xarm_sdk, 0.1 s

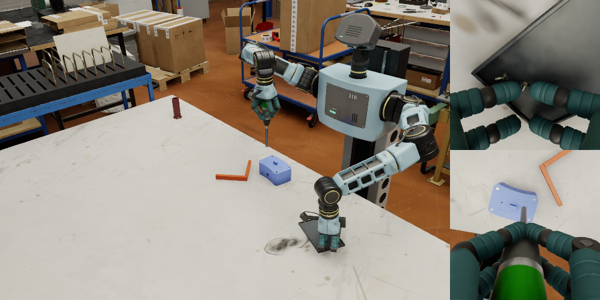R 417 -142 276, -3 0 -100, 17 -98 -1, 0, tips 20 -5 125, 19 6 126, -19 10 128, -19 -15 130. L 547 292 -2, -6 10 -99, -87 -49 0, 6, tips 19 11 109, 19 -11 109, -19 -11 109, -19 11 109. Base. Camera 1353 833 929, -52 -69 -51, -78 63 -6
right.set_servo_cartesian([416.9, -142.2, 275.7, -179.7, 1.4, 10.1])
right.set_gripper_position(0)
right.move_thumb(20.2, -4.5, 125.3)
right.move_index(18.6, 5.6, 126.3)
right.move_middle(-18.6, 9.9, 128.1)
right.move_ring(-18.6, -15.4, 129.8)
left.set_servo_cartesian([547.3, 292.0, -2.2, 180.0, 6.7, -60.6])
left.set_gripper_position(44)
left.move_thumb(18.6, 10.9, 108.8)
left.move_index(18.6, -11.0, 108.7)
left.move_middle(-18.6, -11.3, 108.9)
left.move_ring(-18.6, 11.4, 108.9)
base.move(0.0, 0.0, 0.0)

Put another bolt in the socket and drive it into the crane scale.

right.set_servo_cartesian([417.4, -141.7, 276.6, -179.6, 1.5, 10.1])
right.move_thumb(18.1, 9.6, 116.6)
right.move_index(18.6, -21.7, 106.6)
right.move_middle(-18.6, -21.8, 105.3)
right.move_ring(-18.6, 22.1, 104.0)
left.set_servo_cartesian([547.0, 292.8, -0.4, 179.9, 7.0, -60.6])
left.set_gripper_position(66)
left.move_thumb(18.6, 11.7, 109.9)
left.move_index(18.6, -13.0, 110.3)
left.move_middle(-18.6, -12.1, 109.7)
left.move_ring(-18.6, 11.8, 108.6)
base.move(0.1, 0.0, 0.0)
